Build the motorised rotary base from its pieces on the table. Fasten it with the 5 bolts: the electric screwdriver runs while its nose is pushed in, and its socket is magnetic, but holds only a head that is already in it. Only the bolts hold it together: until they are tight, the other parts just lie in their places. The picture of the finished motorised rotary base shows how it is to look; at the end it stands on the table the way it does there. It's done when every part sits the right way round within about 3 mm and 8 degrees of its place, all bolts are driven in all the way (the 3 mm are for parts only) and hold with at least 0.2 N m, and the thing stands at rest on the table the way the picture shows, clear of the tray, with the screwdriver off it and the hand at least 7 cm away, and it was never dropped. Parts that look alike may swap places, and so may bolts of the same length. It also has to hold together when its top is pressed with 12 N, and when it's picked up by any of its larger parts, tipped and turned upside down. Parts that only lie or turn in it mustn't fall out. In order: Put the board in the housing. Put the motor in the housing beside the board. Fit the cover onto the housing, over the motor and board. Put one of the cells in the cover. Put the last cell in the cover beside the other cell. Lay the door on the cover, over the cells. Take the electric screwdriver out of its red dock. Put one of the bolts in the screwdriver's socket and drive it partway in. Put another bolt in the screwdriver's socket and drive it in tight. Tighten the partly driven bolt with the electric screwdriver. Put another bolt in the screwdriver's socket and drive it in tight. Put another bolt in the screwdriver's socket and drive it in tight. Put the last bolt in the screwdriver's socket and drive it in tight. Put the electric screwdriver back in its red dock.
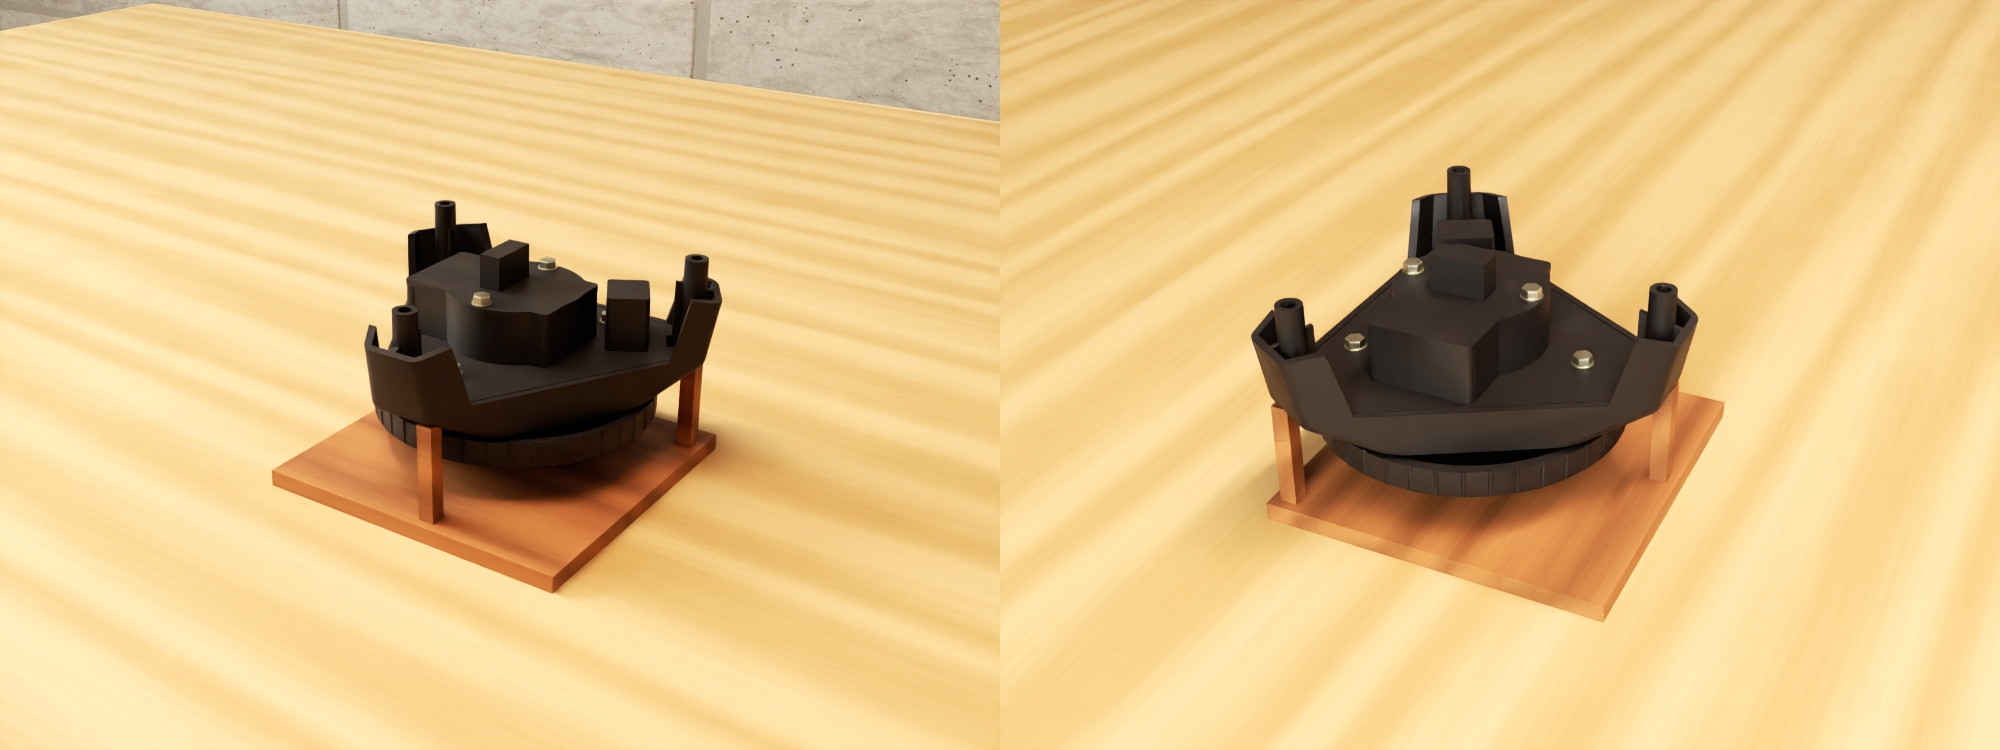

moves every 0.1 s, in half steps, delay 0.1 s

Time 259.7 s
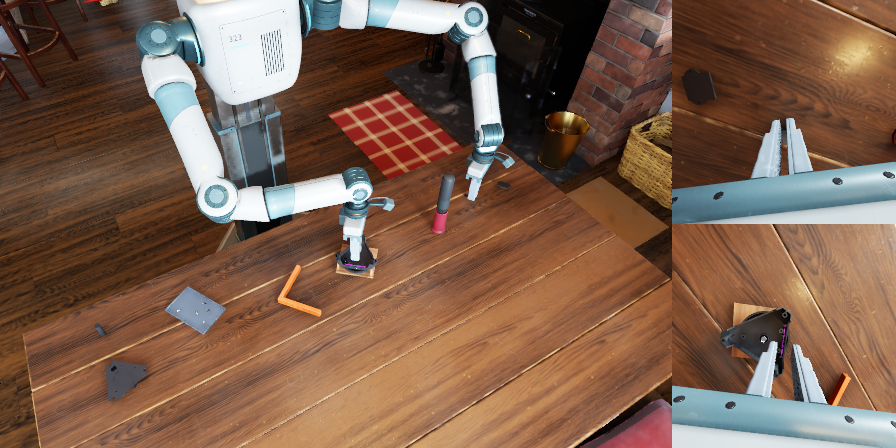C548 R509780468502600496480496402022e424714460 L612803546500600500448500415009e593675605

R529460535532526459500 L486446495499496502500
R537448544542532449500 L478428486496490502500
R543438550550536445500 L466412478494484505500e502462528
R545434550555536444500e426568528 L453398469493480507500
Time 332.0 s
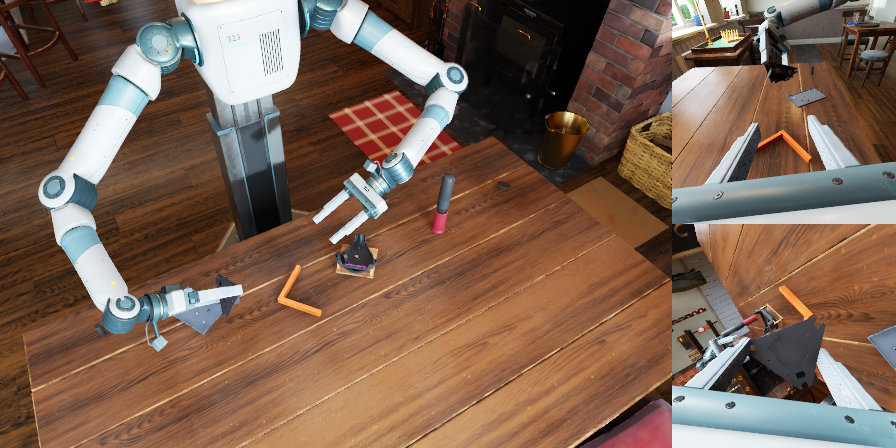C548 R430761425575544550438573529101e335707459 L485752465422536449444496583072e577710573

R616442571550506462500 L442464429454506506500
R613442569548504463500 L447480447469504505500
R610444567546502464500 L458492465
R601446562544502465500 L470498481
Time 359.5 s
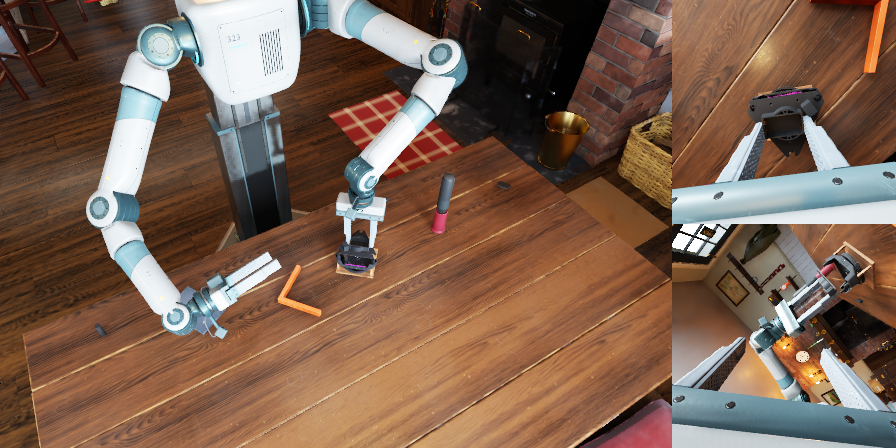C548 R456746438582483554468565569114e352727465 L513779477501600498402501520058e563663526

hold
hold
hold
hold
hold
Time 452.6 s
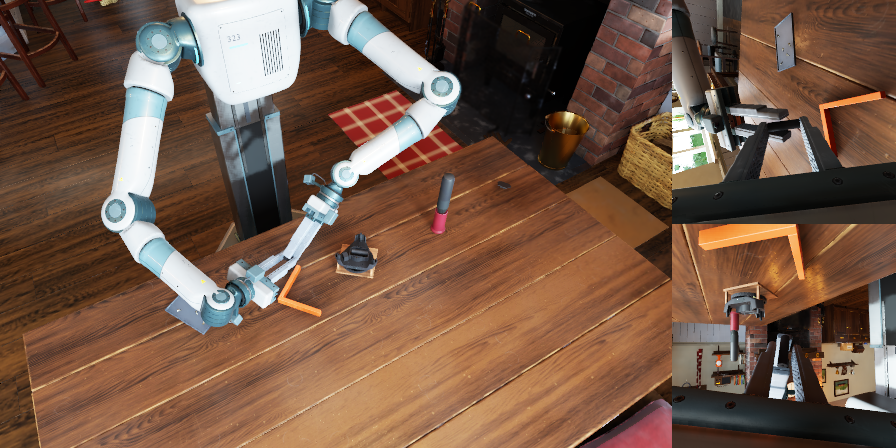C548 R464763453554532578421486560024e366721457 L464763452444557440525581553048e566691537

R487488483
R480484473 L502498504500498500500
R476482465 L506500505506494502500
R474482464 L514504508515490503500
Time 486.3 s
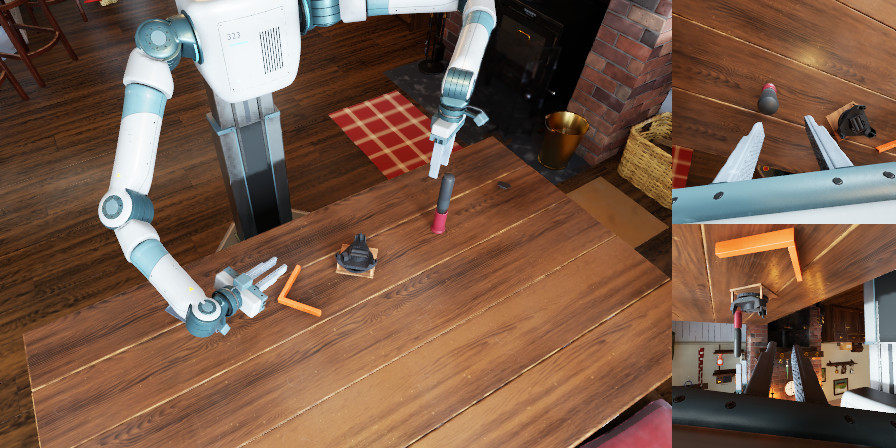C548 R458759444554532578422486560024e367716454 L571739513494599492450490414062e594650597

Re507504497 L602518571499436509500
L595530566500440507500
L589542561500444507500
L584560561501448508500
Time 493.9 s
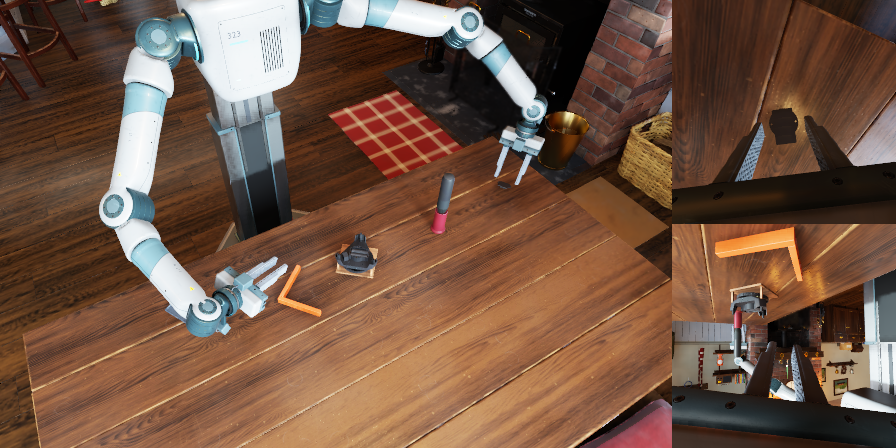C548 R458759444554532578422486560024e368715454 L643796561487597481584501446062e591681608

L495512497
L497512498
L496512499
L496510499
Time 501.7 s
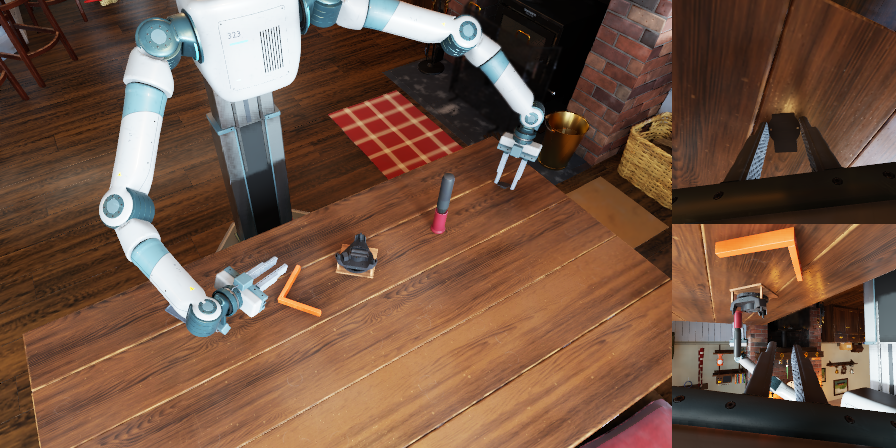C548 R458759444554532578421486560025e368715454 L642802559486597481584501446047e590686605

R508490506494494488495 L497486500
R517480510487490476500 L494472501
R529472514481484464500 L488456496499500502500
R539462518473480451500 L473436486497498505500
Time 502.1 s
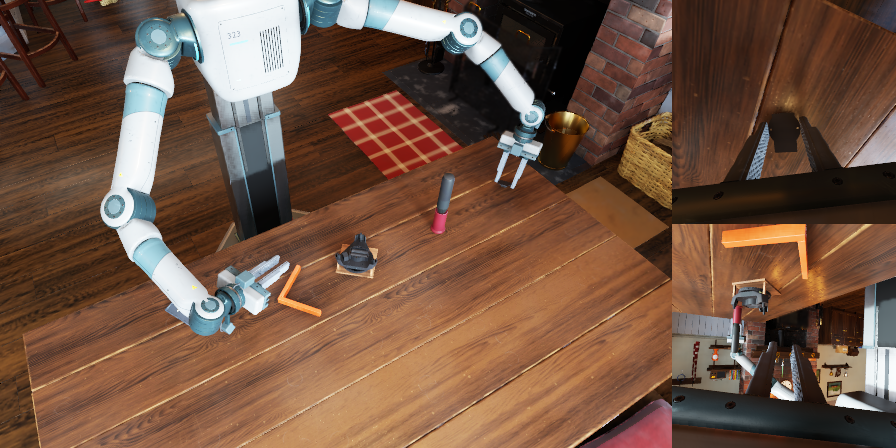C548 R461757445554532578419495558022e368716454 L642800559486597481584501446047e591684606

R548454522469476441500 L456422476493496510500
R551450525466474434500 L435414463489492512500e507438552
R555452527465474433500 L418410453486492517500
R551460529469478441500 L407408448486490519500
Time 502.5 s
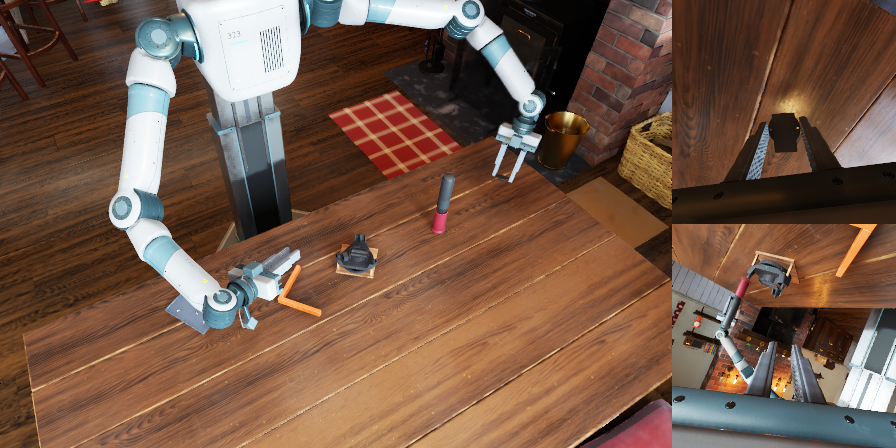C548 R468750448553528580416531544022e373717454 L635788555483596477585503448047e592675613

R548470532475484450500 L404406446485490521500
R540482536483490466500 L402406444485490521500
R532494538490494480500 L402406444485490521500
R522500531 L404406446485492521500
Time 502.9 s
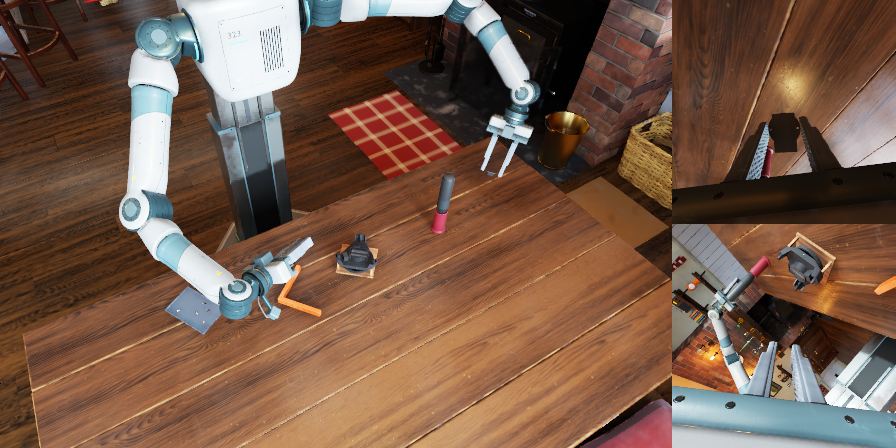C548 R476746453552526581424558531022e378719455 L620773546475591468588508453047e592667623

R515502523 L404406446485492524500
L404404446485492524500
R503500507501500498500 L406402445485490524500
L405402444486490522500
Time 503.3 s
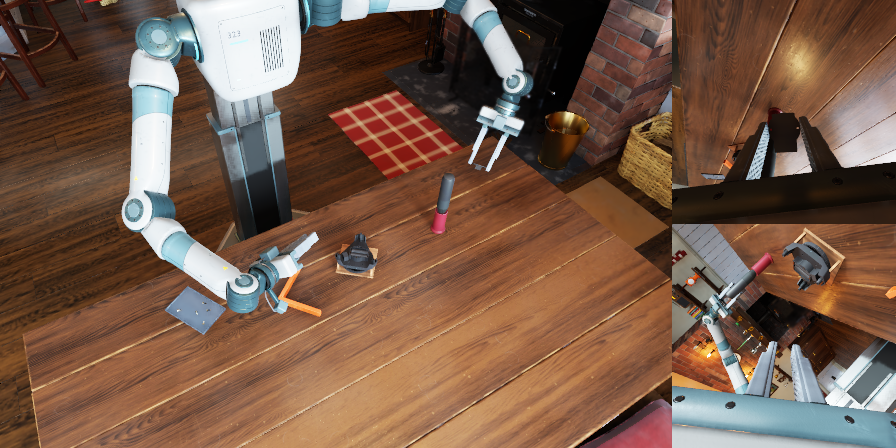C548 R479746457552525581425560529022e379721457 L605759537466585459589515456047e590663630

L405402444486492522500
L405402444486492522500
L405406444486492522500e498486506
Re504502501 L402418442485492524500
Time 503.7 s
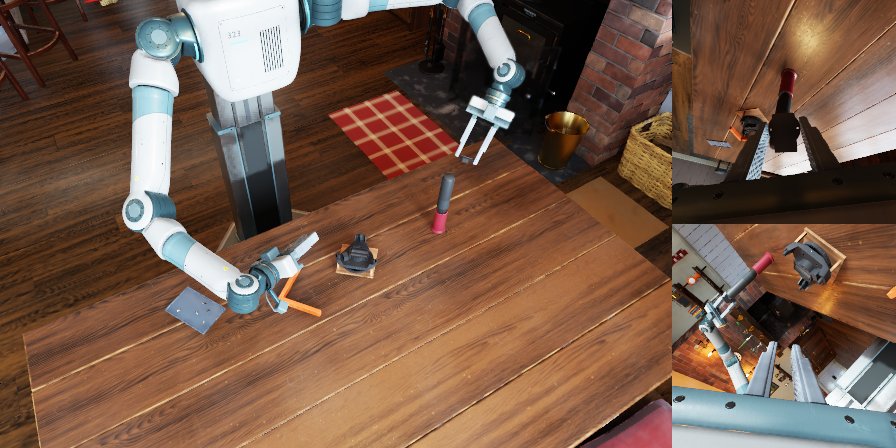C548 R479747457552525581426560530022e379721457 L590743528459577452589522460047e589661635

L397434438486492527500e504494491
L391456436485492528500
L386472433485492528500
L380486434483492530500
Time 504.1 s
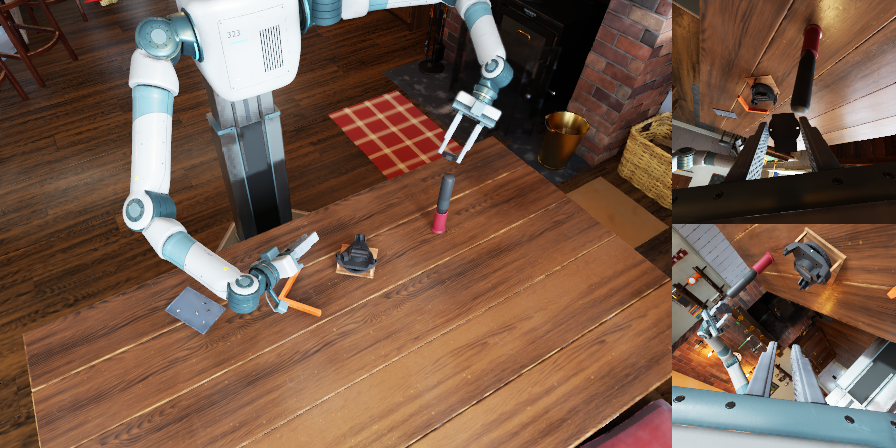C548 R479746457552525581426560530022e379721457 L574733518451567444587531462047e589660635

L379490433485492531500
L377490431485492531500e512522449
Re503504500 L377492431485492531500
L377492431485492531500
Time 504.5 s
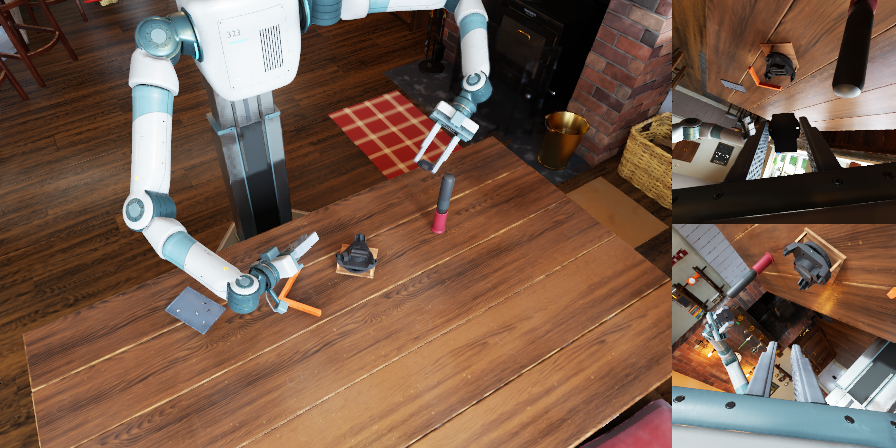C548 R479746457552525581426560530022e379721457 L555732506443553437582543462047e591663629

L377494434485492531500e504568446
L379492433485494531500e498586447
L377496434485494531500e488608447
L382504435487496532500e478628448
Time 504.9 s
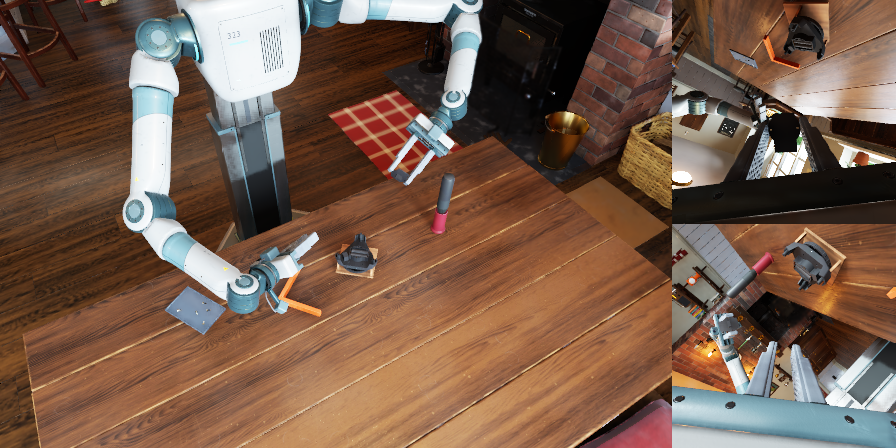C548 R479747457552525581426560530022e379721457 L535731495438537431575554461047e592672620

L385514434487496532500e465648450
L388526437487496532500e449664451
L389536438487496532500e431676455
L394542439486496529500e412682459
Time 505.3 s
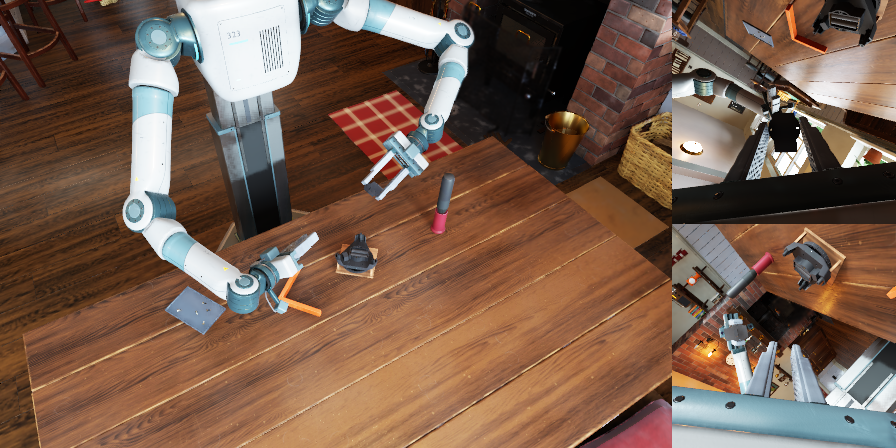C548 R479747457552525581426560530022e379721457 L519733485434523429566562458047e587693612

L393544440486496529500e390684461
L393546440489496529500e372680462
L393546440489496529500
L396546443489498529500
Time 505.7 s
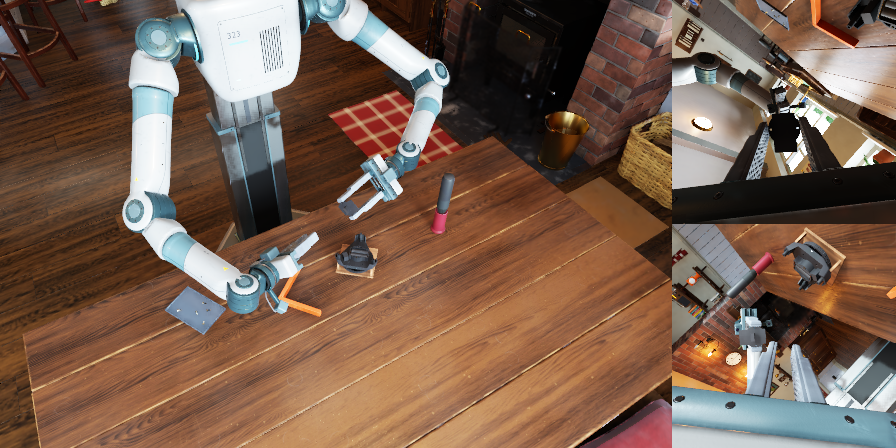C548 R479747457552525581426560530022e379721457 L500742474432504427554570454047e572722605

L401544446490498527500
L420536457492500521500
L439526468494500515500
L464514484496500509500
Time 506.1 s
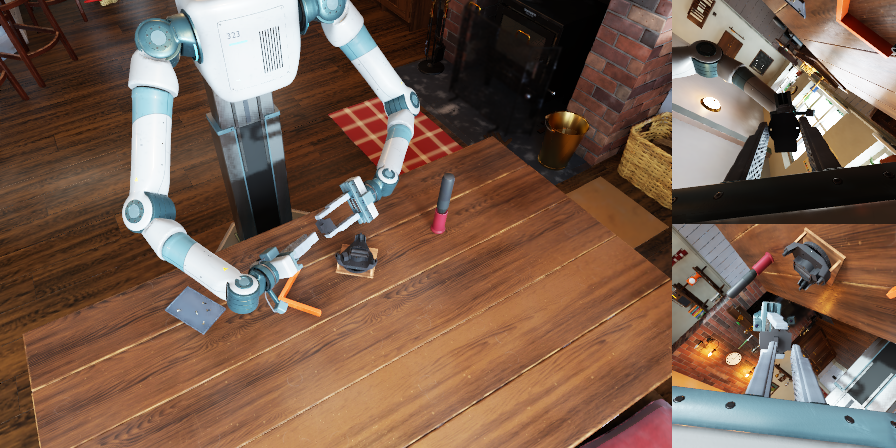C548 R479747457552525581426560530022e379721457 L486748466433491426545574450047e550743599

hold
L494500498
L497498500
hold
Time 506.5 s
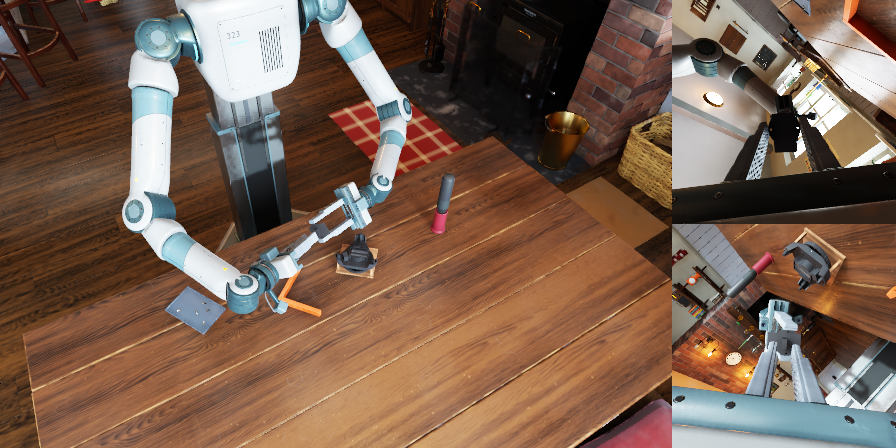C548 R479747457552525581426560530022e379721457 L482750464433487427542575449047e544747596

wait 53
R499498504
R501498506
R501500508500498497500
R508504513499494494500
R512506518499492492500
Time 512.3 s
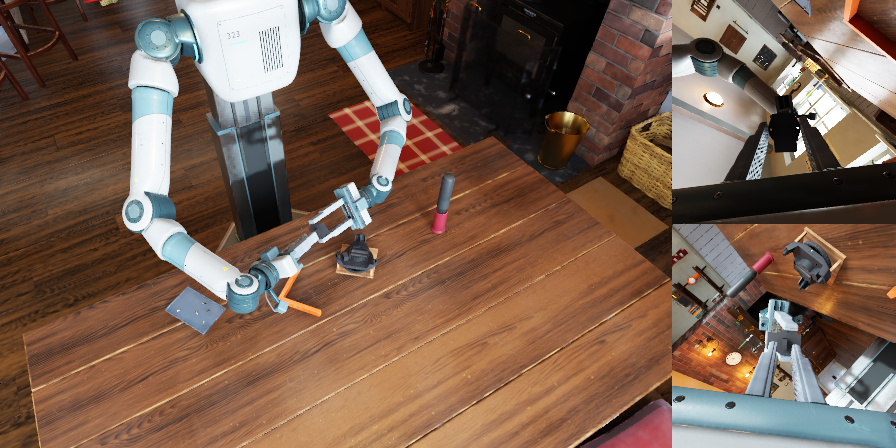C548 R479747457552525582426560529022e379721457 L482750464433487427542575449047e544747596

R514506522499492492500
R514506525
R513504524500496497500
R511504523
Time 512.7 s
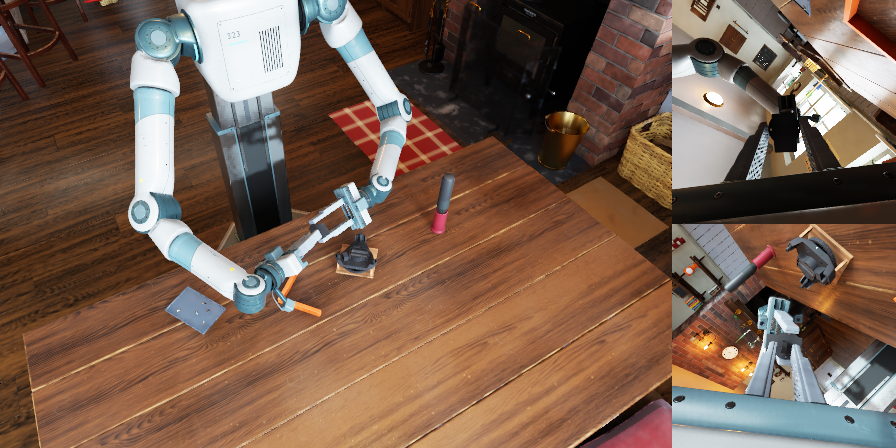C548 R481748460550523583427563526022e382723458 L482750464433487427542575449047e544747596

R509502519
R507502515
hold
hold
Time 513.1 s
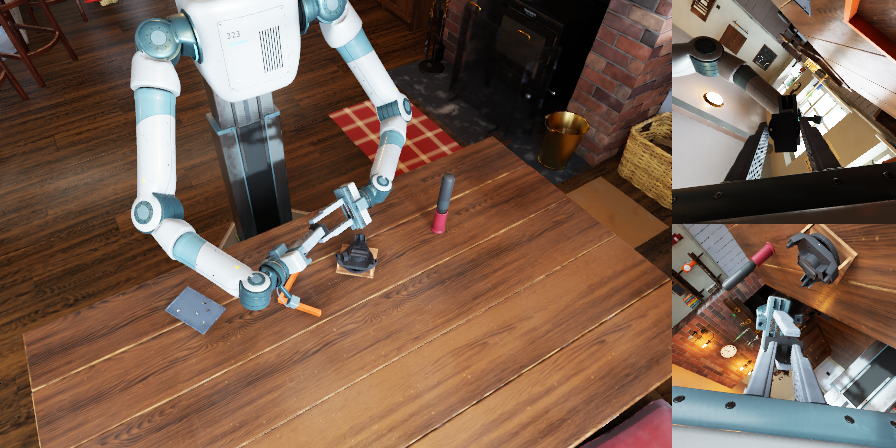C548 R483749463549523584427564525022e383724459 L482750464433487427542575449047e544747596

hold
hold
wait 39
R499498502500500500478
hold
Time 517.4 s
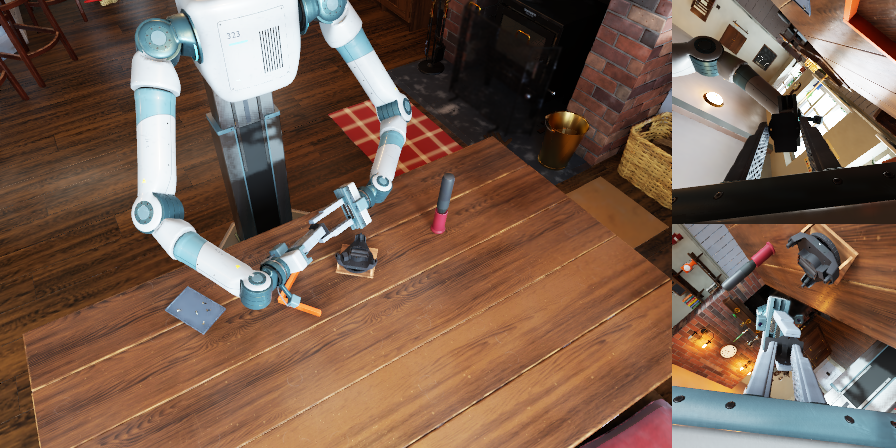C548 R483749463549523584427564525022e383724459 L482750464433487427542575449047e544747596

hold
hold
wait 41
L499498502500500500515
L499498502500500500511
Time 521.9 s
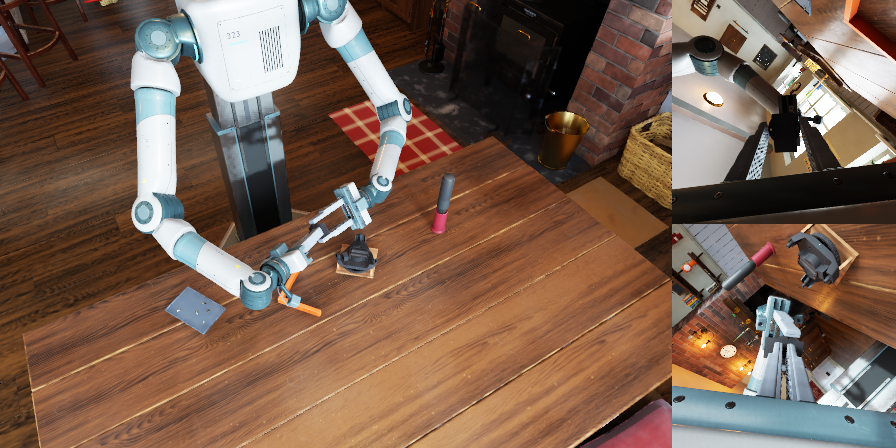C548 R483749463549523584427564525007e383724459 L482750464433487427541576449047e544747596

hold
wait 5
L502498504
L507500510
L516500519e497502518
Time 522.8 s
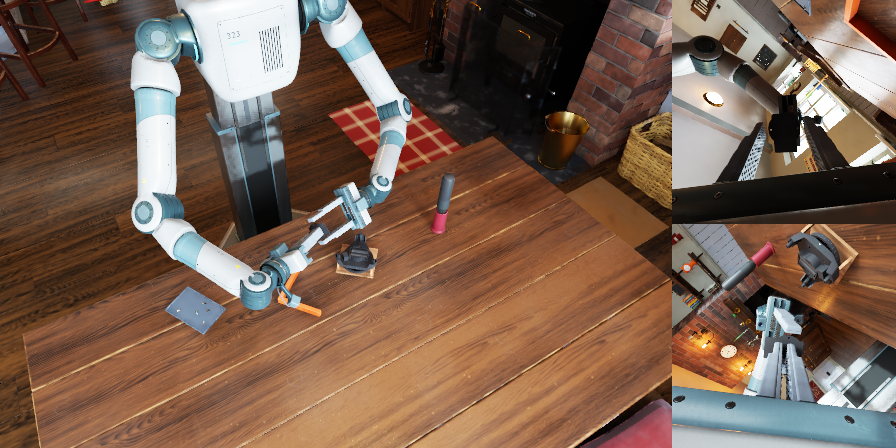C548 R483749463549523584427564526007e383724459 L482750464433487427541576449058e544747596

L528502533500500497500
R502500504497500500500 L542502545501500496500
R507506507493502507500 L558496554501498488500
R516516512484502516500 L568490556504498481500
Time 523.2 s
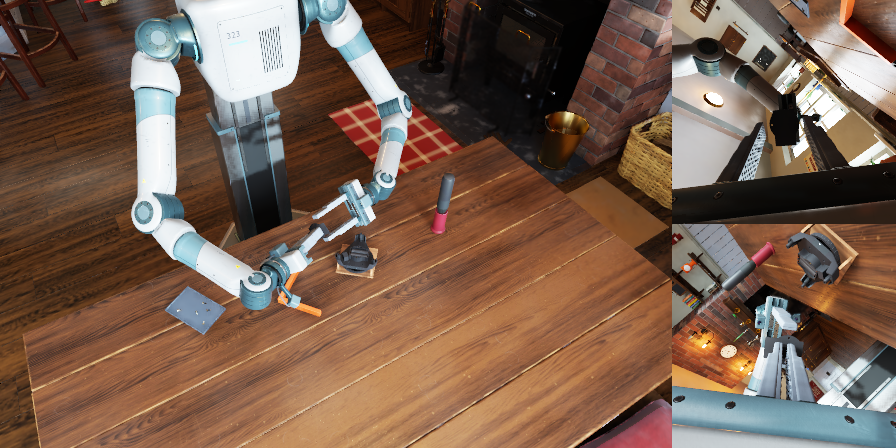C548 R483749463549523584427564525007e383724459 L486750468433488427542575449058e545747601

R530532519470504528500 L580476557505500469500
R544546524458506541500 L586468555505500462500
R552556527449510550500 L589462554506502457500
R559562528442514554500 L588462556507502456500
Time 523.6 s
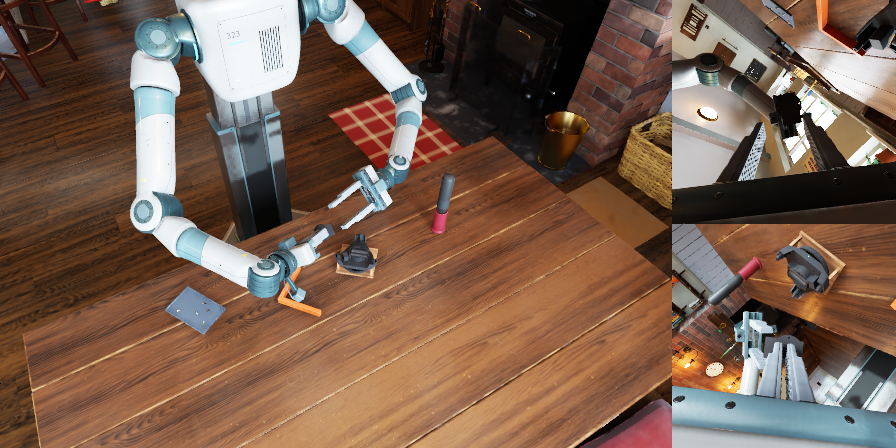C548 R488754466546540579419556518007e384721457 L498748477433500426553570452058e559736610

R561564529438516556500 L588462556508504454500
R562564527433518555500 L590462557508506454500
R562564527430520556500e615458491 L591460555508508454500
R560562523430522553500 L592462556510508455500
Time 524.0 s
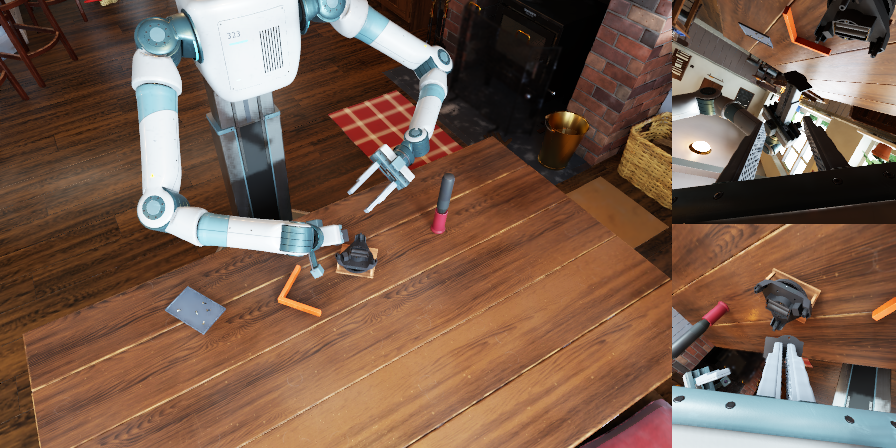C548 R498765471532576557406532510007e393714452 L512742485434520427568556453058e577714616

R558556522431522549500 L592464556510510455500
R552550517435522542500 L594468558510510455500
R543546516444518534500 L592470556510512455500
R532540511456514523500 L591472558511514457500
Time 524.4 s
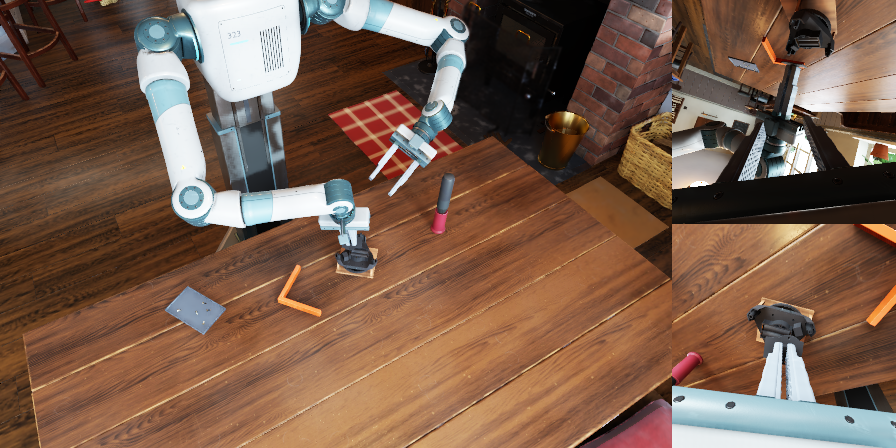C548 R507775475511597521401508513007e415708454 L528736494438540432578540452058e586693622

R518532506472510515500 L590472557511514457500
R508522503484506508500 L591472555511516457500
R502514501 L591472555513518458500
L592472556514518461500
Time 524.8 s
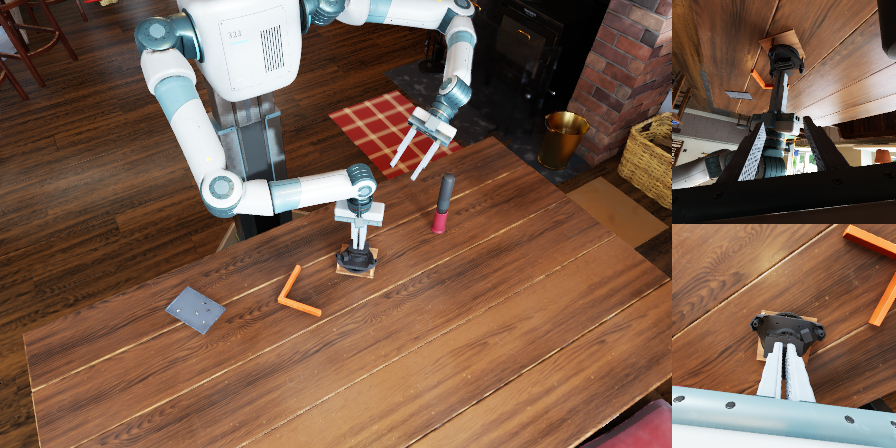C548 R512781476500600502402500519007e427707459 L543732504445558439582523448058e588680628

L592472556512518462500
L583474552513518465500
L564480541510514473500
L542484530508510481500
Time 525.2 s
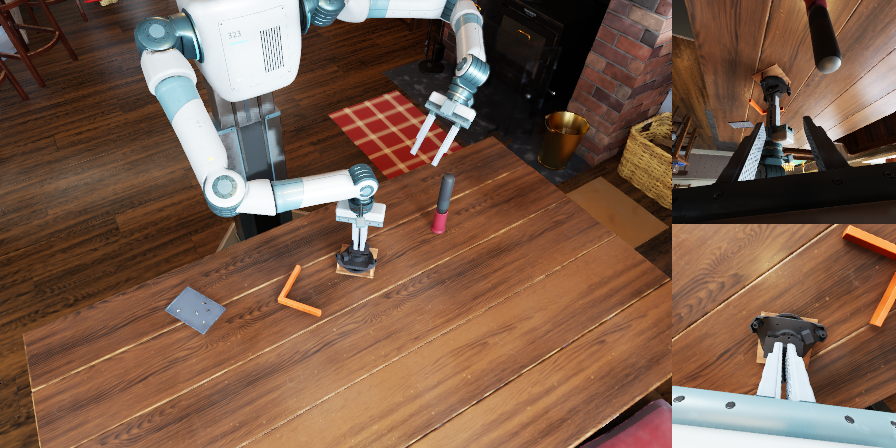C548 R512782476499600500402499520007e428708460 L558728512454572449580509441058e589672632

L523490516
hold
hold
hold
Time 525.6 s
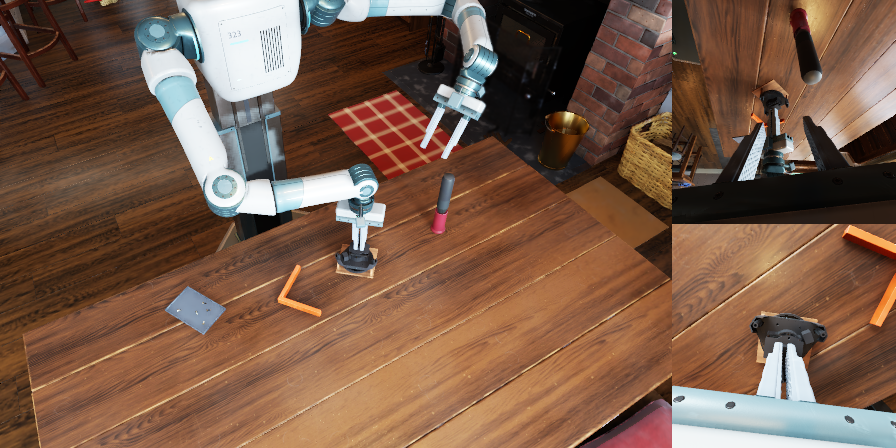C548 R512782476499600500402499520007e428708460 L564726516457578453578505438058e589670633

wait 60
R497500500
R497502500498500499500
R499510502
R500516500496500499500
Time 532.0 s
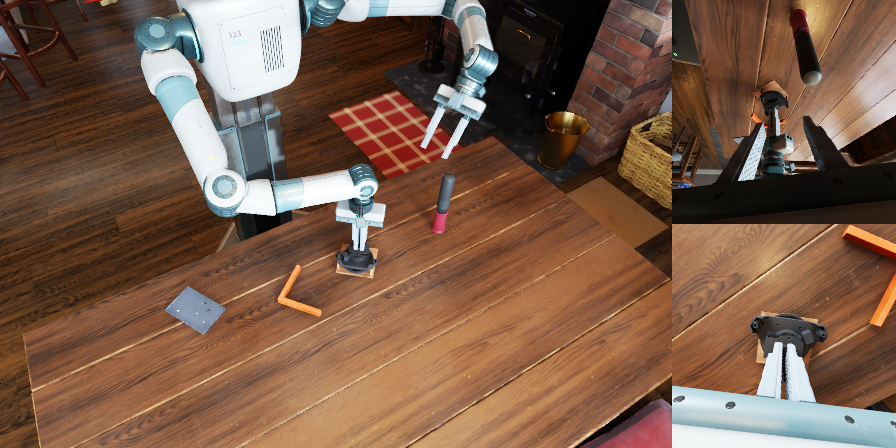C548 R512782476499600500402499520007e428708460 L564726516458578454578505438058e589670633

R500518500
R498516499
R497510500
hold
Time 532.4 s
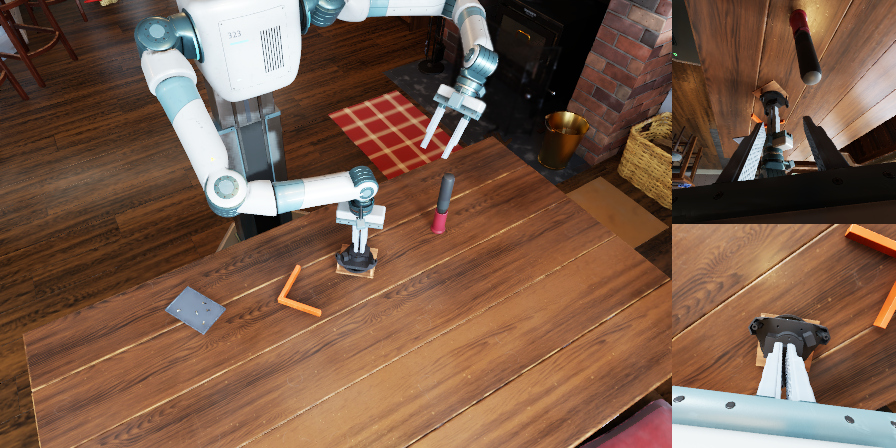C548 R512785476499600498402500520007e429709461 L564726516458578454578505438058e589670633

hold
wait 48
R499500502
hold
R496502502
